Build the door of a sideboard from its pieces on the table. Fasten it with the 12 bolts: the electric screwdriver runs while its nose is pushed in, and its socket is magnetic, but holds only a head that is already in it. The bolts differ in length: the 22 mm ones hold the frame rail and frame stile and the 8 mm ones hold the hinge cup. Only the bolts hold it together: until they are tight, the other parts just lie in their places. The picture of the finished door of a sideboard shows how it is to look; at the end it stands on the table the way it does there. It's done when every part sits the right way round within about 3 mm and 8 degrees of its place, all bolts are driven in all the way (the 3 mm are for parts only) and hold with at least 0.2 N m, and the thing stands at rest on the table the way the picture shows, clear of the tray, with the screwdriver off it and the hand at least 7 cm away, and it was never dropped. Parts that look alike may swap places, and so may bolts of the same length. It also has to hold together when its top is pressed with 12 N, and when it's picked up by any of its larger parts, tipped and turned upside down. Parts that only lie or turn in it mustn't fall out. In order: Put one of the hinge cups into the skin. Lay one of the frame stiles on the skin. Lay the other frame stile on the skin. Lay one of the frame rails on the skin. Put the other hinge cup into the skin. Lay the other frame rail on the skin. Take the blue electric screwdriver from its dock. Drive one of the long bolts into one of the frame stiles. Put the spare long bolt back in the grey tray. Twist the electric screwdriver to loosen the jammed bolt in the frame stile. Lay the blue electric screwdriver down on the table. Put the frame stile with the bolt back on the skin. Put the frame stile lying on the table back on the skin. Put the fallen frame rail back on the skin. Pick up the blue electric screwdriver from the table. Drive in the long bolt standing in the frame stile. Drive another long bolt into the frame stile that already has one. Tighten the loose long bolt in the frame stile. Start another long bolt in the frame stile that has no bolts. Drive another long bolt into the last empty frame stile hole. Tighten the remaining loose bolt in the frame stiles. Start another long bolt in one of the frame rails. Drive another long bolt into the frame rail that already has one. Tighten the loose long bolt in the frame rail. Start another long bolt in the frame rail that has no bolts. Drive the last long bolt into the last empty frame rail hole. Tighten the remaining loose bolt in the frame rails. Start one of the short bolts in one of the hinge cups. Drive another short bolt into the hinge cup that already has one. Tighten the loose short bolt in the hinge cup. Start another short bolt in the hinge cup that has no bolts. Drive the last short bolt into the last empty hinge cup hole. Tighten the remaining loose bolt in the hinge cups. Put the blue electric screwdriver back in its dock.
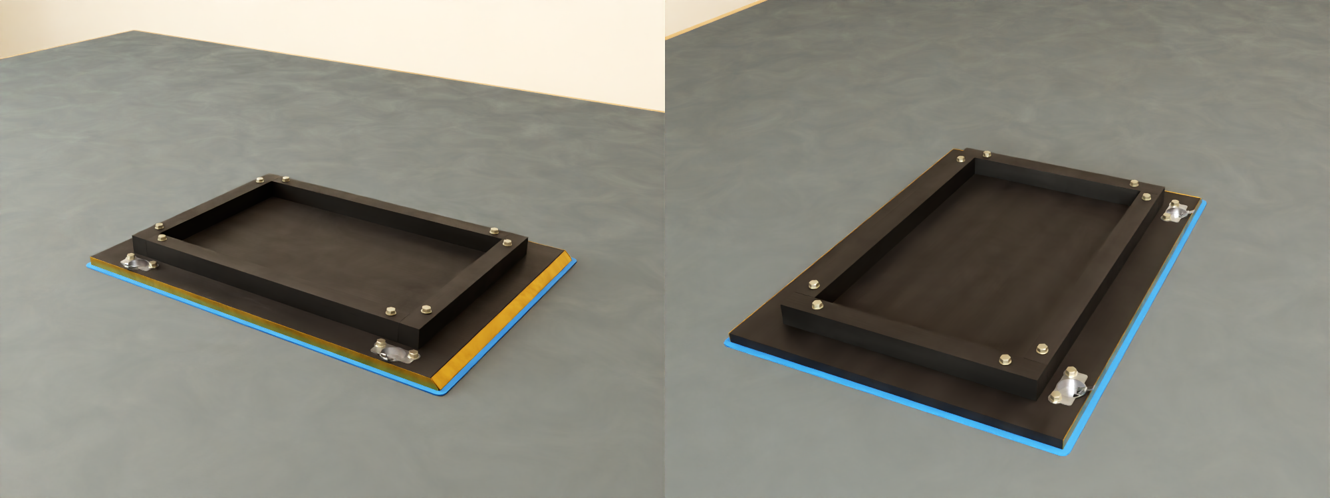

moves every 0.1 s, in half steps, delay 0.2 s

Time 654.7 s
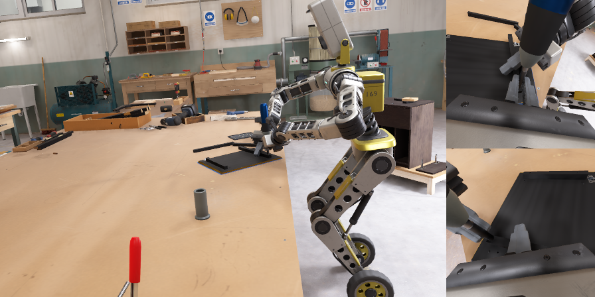C515 R530621678454558433417499556000e574572782 L543612673472552581594500533010e603569575

L487498501503468500500e525546507
L486498499504458499500e545584519
L486498496504454499500
L485498495504464499500
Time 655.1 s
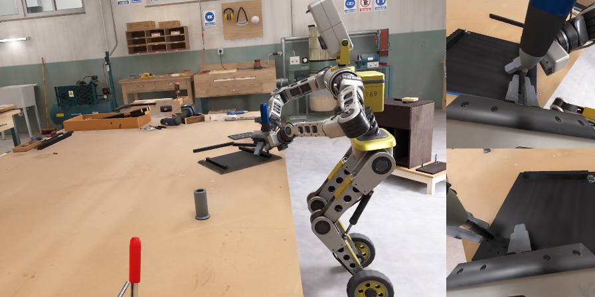C515 R530621678454558433417499556000e574572782 L542612673454552572585501553010e606571575

L485498495
hold
hold
hold
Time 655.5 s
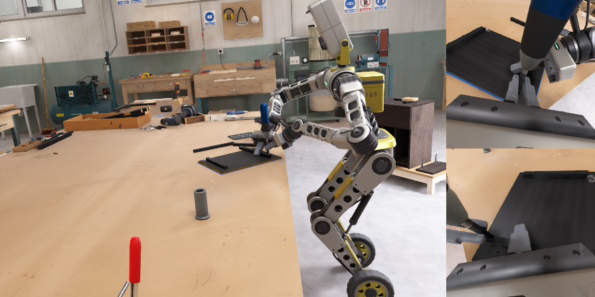C515 R530621678454558433417500556000e574572782 L542612673439551561571501570011e615585579

hold
hold
hold
hold
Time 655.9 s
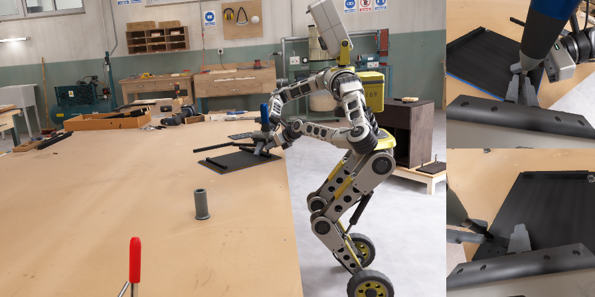C515 R530621678454558433417500556000e573572782 L542612673439551561571501570011e615585579

hold
hold
hold
L486500496502496499514
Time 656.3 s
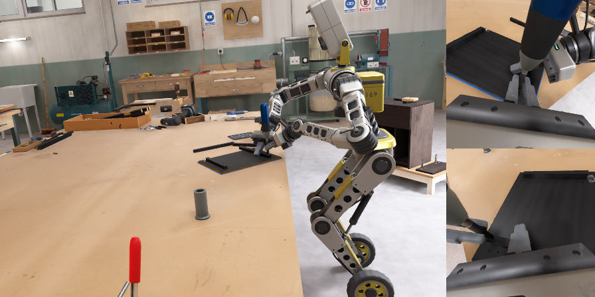C515 R530621678454558433417500556000e573572782 L542612673439551560571501571010e615585579

hold
L488500495
hold
L497502500502506499500
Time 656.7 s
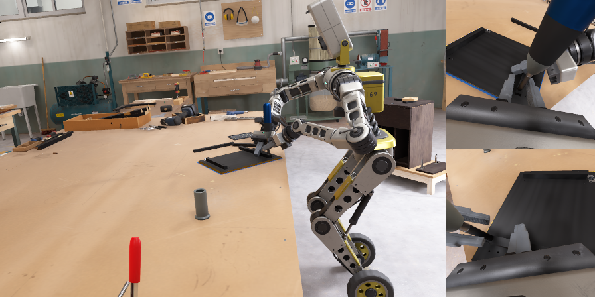C515 R529621678454558433417500556000e573572782 L541611673439551560571501571025e614585579

L498504501502520499500
L501504504502534499500
L500504503500538500500
L499504498500536500500
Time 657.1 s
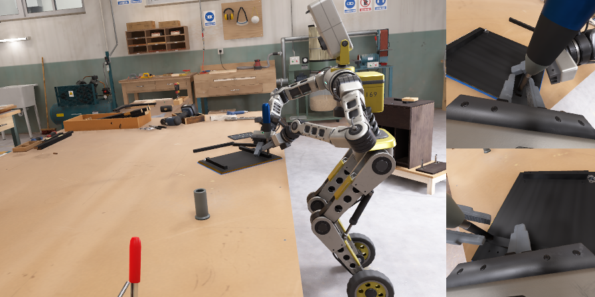C515 R529621678454558433417500556000e574572782 L541612673443551564574500567025e612581578

L497504497500532500500
L496504498500530500500
L498504501500530500500
L500504503502536499500
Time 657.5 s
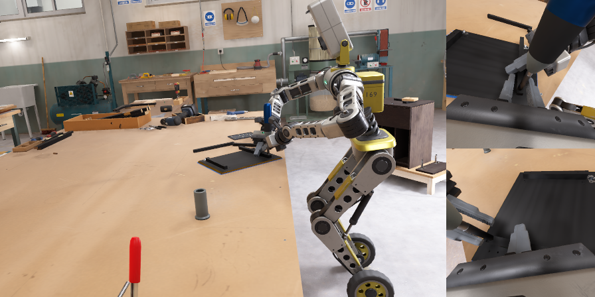C515 R529621678454558433417500556000e574572782 L541612673461551577589500545025e604568574

L501504502500552497500
L501500502500564500500
L503498500501570502500
L503500500502570499500
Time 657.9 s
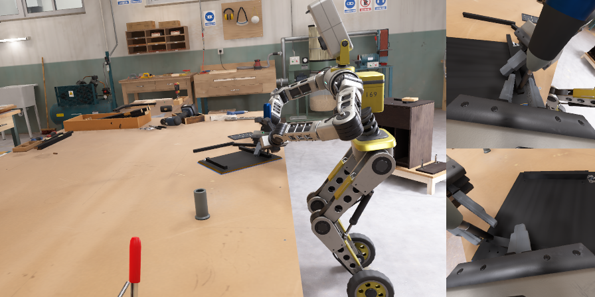C515 R529621678454558433417499556000e574572782 L542613674479551584597500524025e600573577

L503502500502570499500
L503504500500570500500
L504504499499570498500
L502504499497562500500
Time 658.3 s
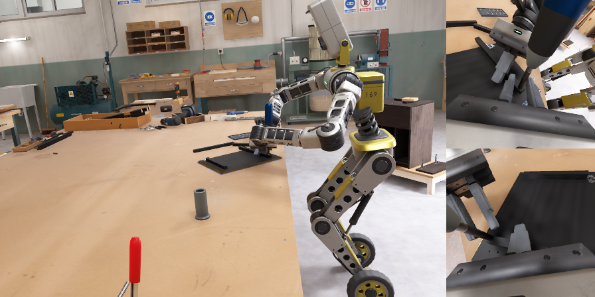C515 R529621678454558433417499556000e574572782 L542612673527550582595500468025e587583588

L500504500497536500500
L499504498499512498476
hold
L499502498500500500500
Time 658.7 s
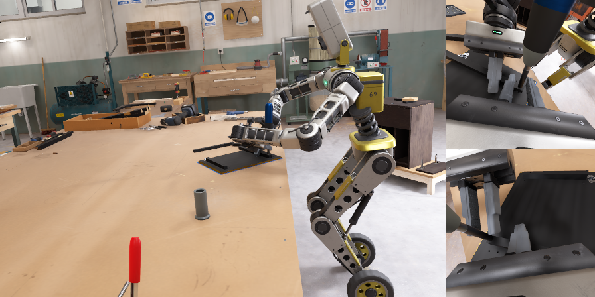C515 R529621678454558432417500556000e574572782 L543612673558550564574500433025e573585602

hold
L497502505500492500500
L495502507500470500500
R504542507 L495500507503450500500
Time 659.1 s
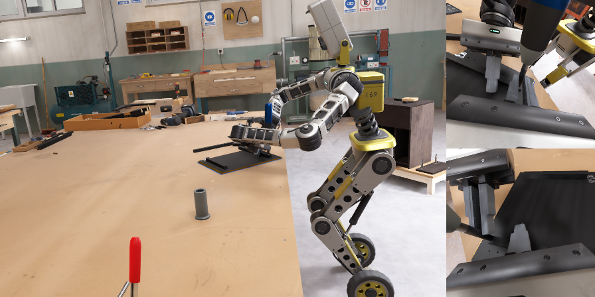C515 R529621678454558433417499556000e574572782 L543612672559550563573500432010e573585602

L494500508503438500500
L491500508502438499500
L491498508503438500500
L488498508501438502500
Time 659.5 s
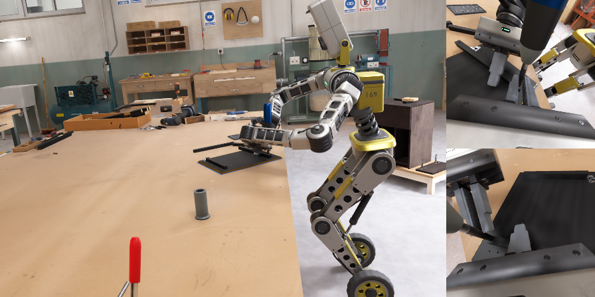C515 R529621678454558433417499556000e574572782 L543612672538551577590500456010e583584592

L485498505501436502500
L484498503501436502500
L482498500500436500500
L480498499500440500500
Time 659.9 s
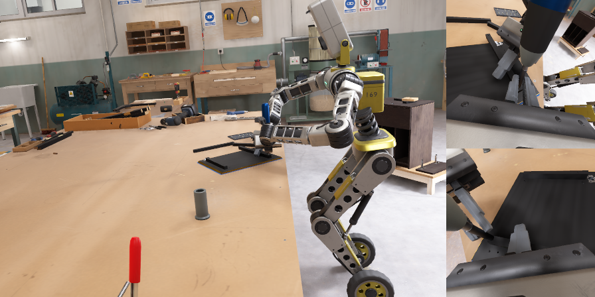C515 R530621678454558433417499556000e574572782 L543612673501551586600500498011e597577580

R502542509 L482498500503452500500
L483498499504464502500
L485496497503466503500
L486496499501466502500e520524501
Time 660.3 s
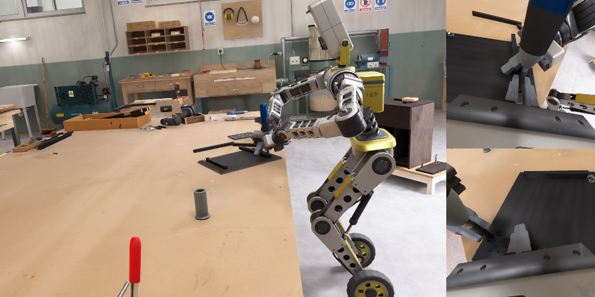C515 R530621678454558433417499556000e573572782 L543612673470552580593499536011e603568575

L484496500503464500500
L484496500504456499500e547590523
L483496496504458499500
L485496495506478500500
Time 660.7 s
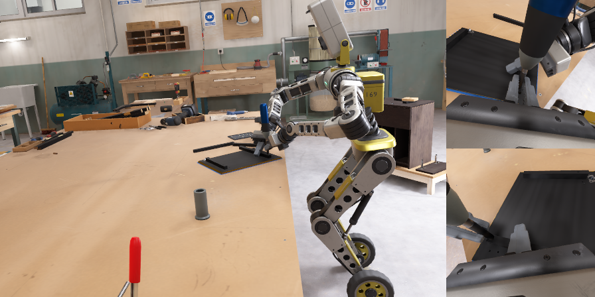C515 R530621678454558433417500556000e573572782 L542612673451552570582501557010e607572575

hold
hold
hold
L485498495
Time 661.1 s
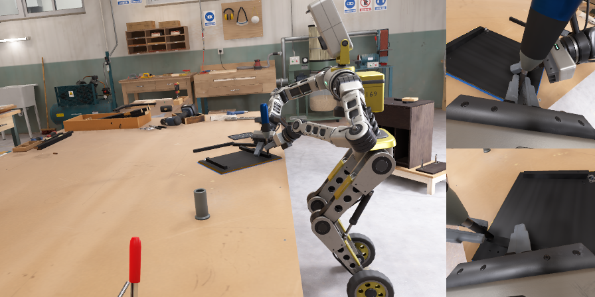C515 R530621678454558433417500556000e573571782 L542612673440551561572500570011e613583578

hold
L485498495503496500500
hold
hold
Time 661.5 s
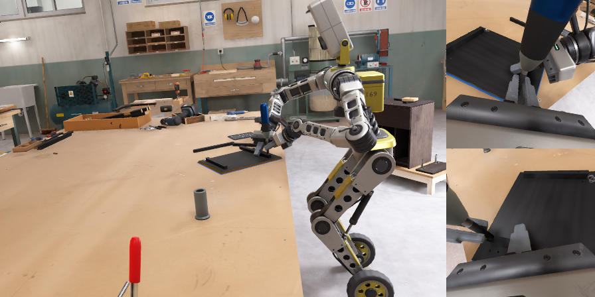C515 R530621678454558433417500556000e573571782 L542611673439551561571501570011e613583578

hold
hold
hold
hold
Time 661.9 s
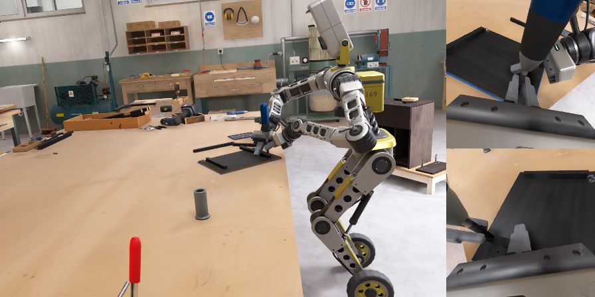C515 R530621678454558433417500556000e573572782 L542611673439551561571501571011e613583579

hold
hold
hold
hold
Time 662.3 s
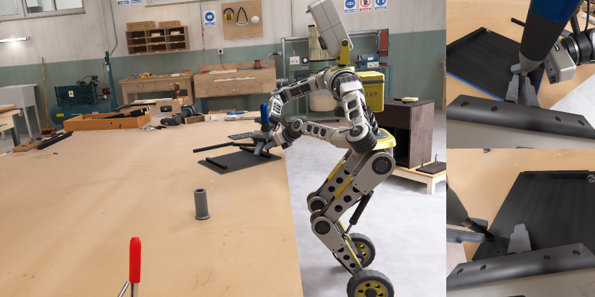C515 R530621678454558433417500556000e573572782 L542611673438551560570501571011e614584579

hold
hold
hold
hold
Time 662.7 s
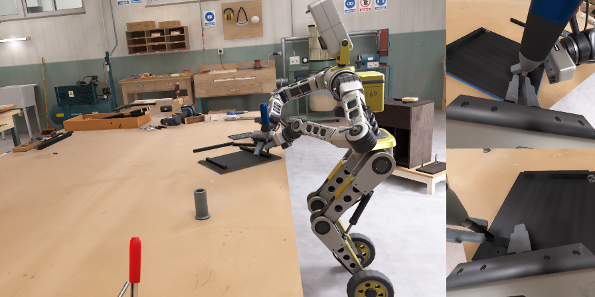C515 R530621678454558433417500556000e573572782 L542611673439551561571501571011e613583579

hold
hold
hold
hold
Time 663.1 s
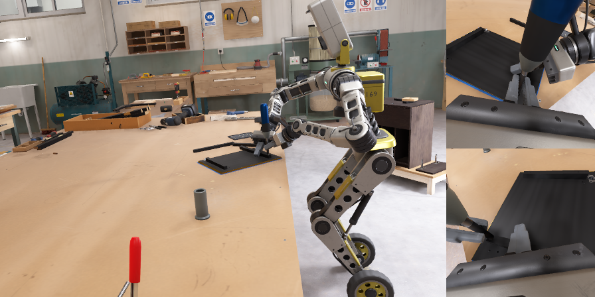C515 R529621678454558433417500556000e573572782 L542611673439551561571501570011e613583579

hold
hold
hold
hold
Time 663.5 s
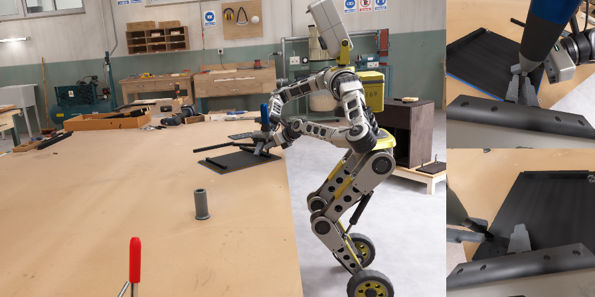C515 R530621678454558433417500556000e573572782 L542611673439551561571501571011e614584579

hold
hold
hold
hold
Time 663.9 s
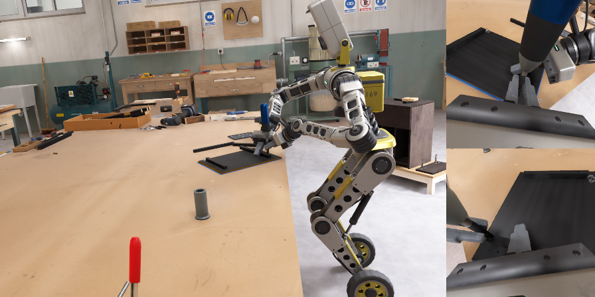C515 R530621678454558433417500556000e573572782 L542611673439551561571501571011e613584579

L488502495
hold
hold
hold
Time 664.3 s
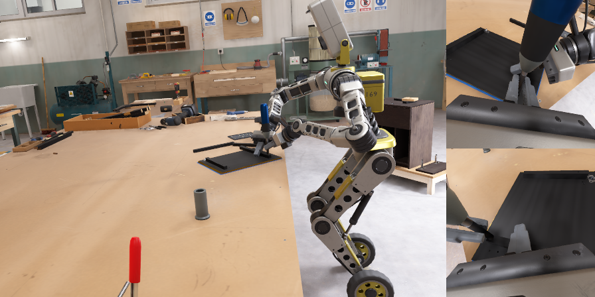C515 R529621678454558433417500556000e573572782 L542611673440550562572500570011e613583578

hold
hold
hold
hold
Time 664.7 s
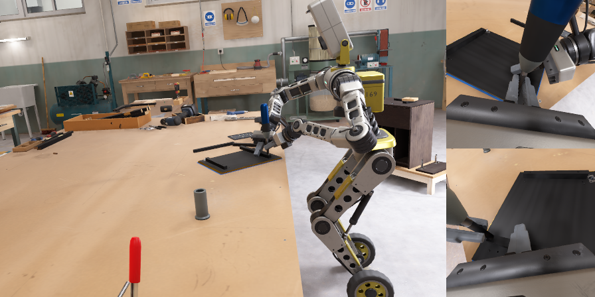C515 R530621678454558433417500556000e573571782 L542611673439550561571501571011e614584579

hold
hold
L488502495503496497516
hold
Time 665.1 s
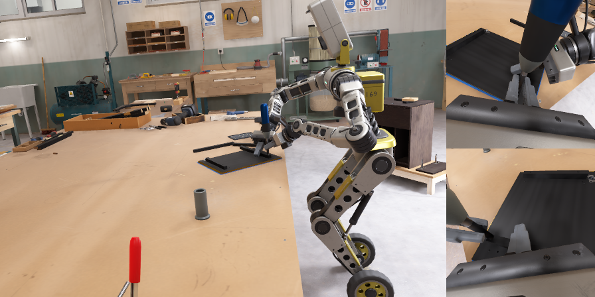C515 R530621678454558433417500556000e573571782 L542611673439550561571501570010e614584579

hold
hold
L498502501499504498500
L500504503497518497500
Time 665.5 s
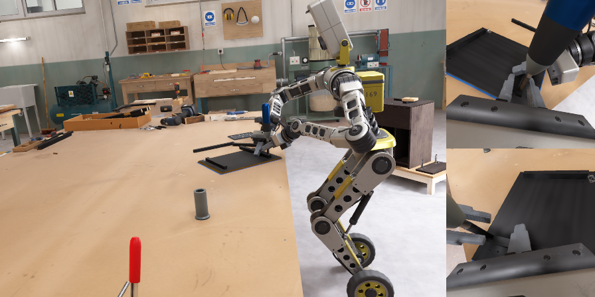C515 R530621678454558433417500556000e573571782 L541611673439550561570500571026e613584579

L501506504498532494500
L500506503498540494500
L497504500497540497500
L496504498497536497500
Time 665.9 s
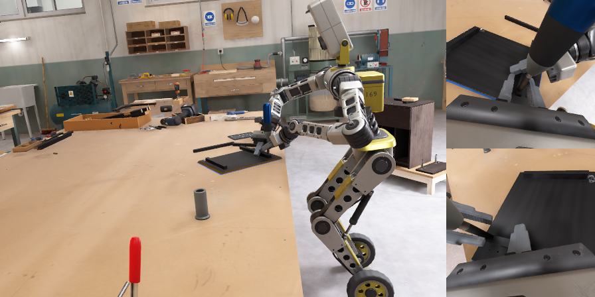C515 R530621678454558433417500556000e574572782 L541612673447553567578499562026e609577576

L497504500497536497500e474486504
L501506502496536495500
L503506503496546495500
L504506505496560495500
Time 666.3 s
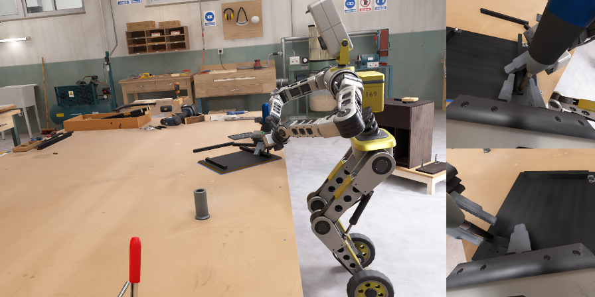C515 R529621678454558433417500556000e574572782 L541612673469555577592498538027e601568575

L505504503499570496500
L506502500500572494500
L507500499503572495500
L506500498502572493500
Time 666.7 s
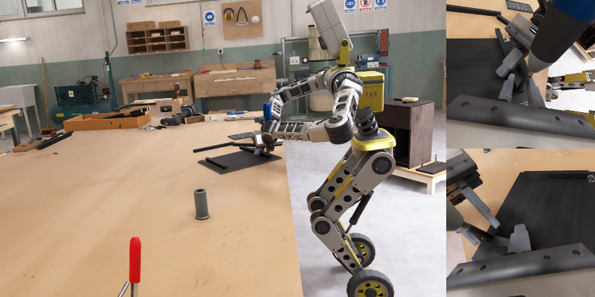C515 R530621678454558433417500556000e574572782 L542613674504557582600496498026e593576581

L503500497502572493500
L503502497500570494500
L503502497500550494500
L500504497499522498500
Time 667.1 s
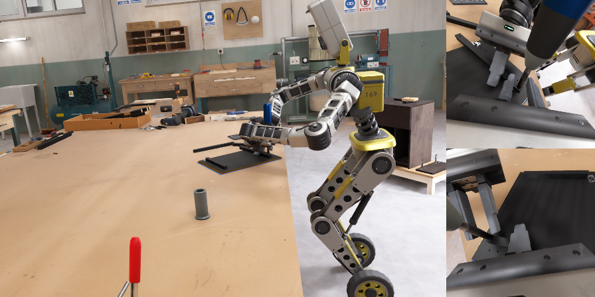C515 R530621678454558433417500556000e574572782 L543612673547554570585493448026e578583596

L499504498
hold
hold
hold
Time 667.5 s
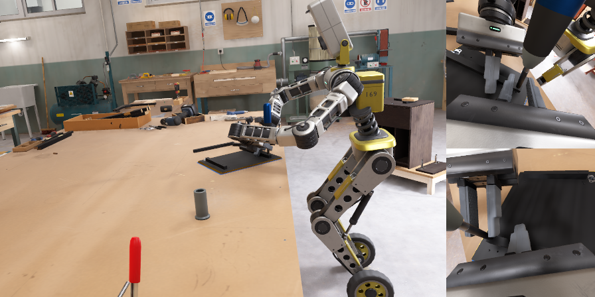C515 R530621678454558433417500556000e574572782 L544612673562553557571492430026e571583604

hold
hold
hold
hold
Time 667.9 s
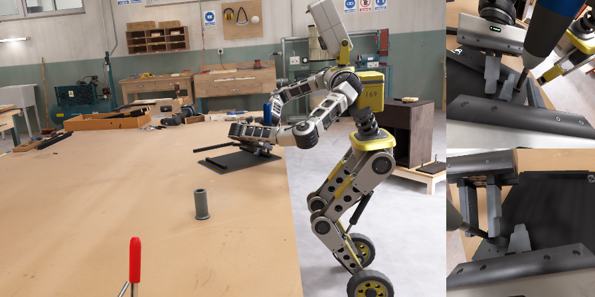C515 R530621678454558433417500556000e574572782 L544612673562554557571492430026e571583604

hold
hold
L499504498500500500492
L499504498501502504500
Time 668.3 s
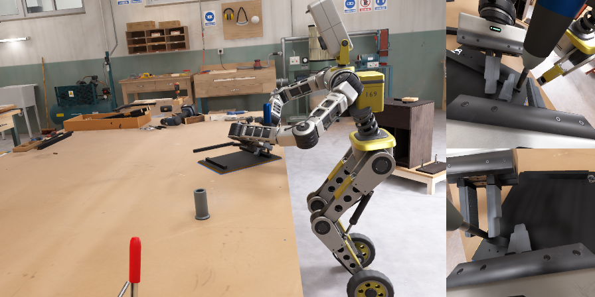C515 R530621678454558433417500556000e574572782 L544612673562554557571492430026e571583604

L499506498499502508500
L499506498498500510500
L500506497499500508482
hold
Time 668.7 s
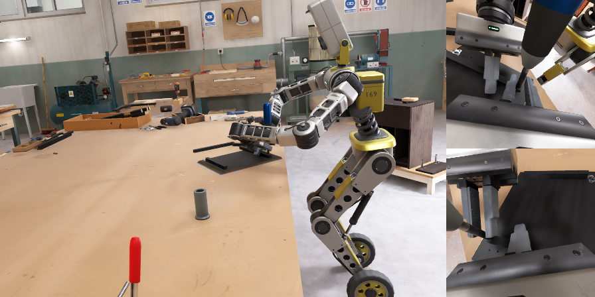C515 R529621678454558433417500556000e574572782 L544613673561556557571494430018e571583603

hold
hold
L500504503500490497500
L500502503500466497500
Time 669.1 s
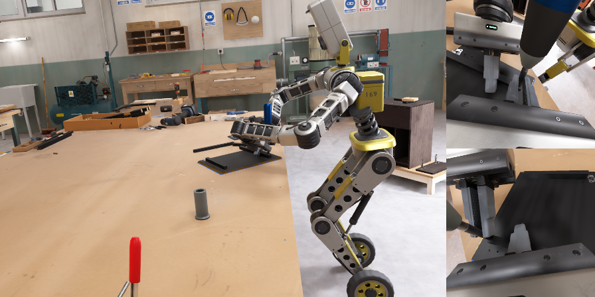C515 R529621678454558433417500556000e574572782 L544613673558558557571497430011e572583602

L498502504502448499500
L497502505502442499500
L495502507500442497500e560480440
L494502505502440499500
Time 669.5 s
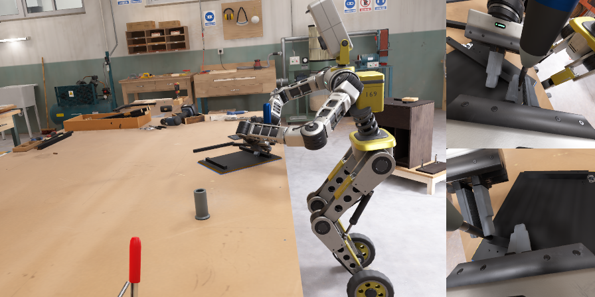C515 R529621678454558433417499556000e574572782 L544613673544559568585497447011e579583595

L491500505502440499500
L490500504502440499500
L489500502500440500500
L487500503501438502500
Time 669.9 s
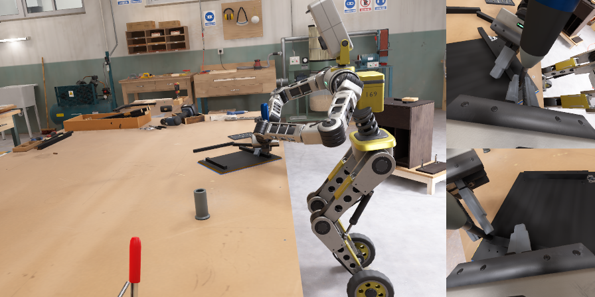C515 R529621678454558433417499556000e574572782 L543613673516559579598496483010e591577583

L486500502501442502500
L486498502503450500500
L487498501503456500500
L486498502503456500500e516520500
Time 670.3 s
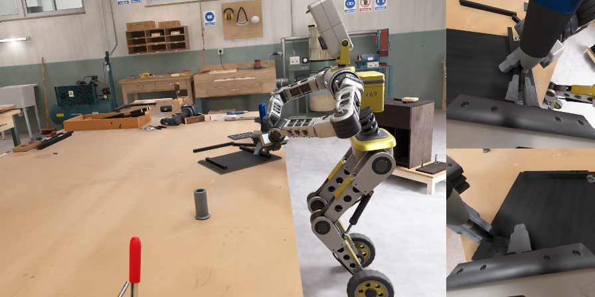C515 R529621678454558433417499556000e574572782 L543613673481559579597497526011e600568576

L486498502503454500500e522552510
L486498499503456500500
L485498497503470500500
hold
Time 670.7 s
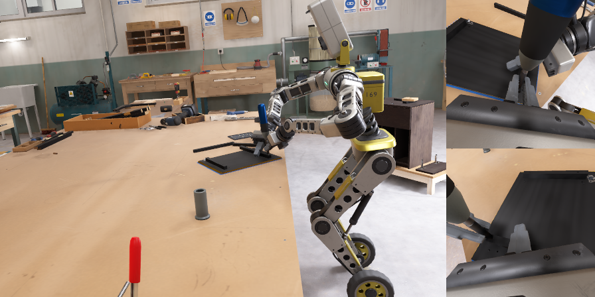C515 R529621678454558433417499556000e573572782 L542613673456559568583497556010e604571575

hold
hold
hold
hold
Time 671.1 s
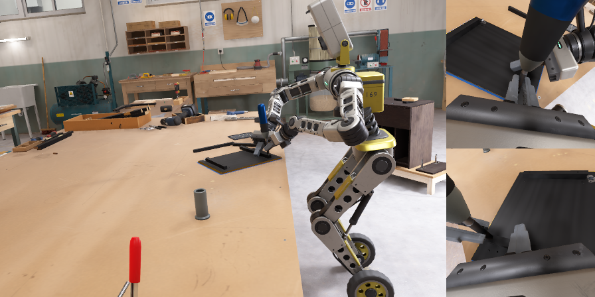C515 R529621678454558433417499556000e573572782 L542612673446559561573497568011e605576577

hold
hold
hold
hold
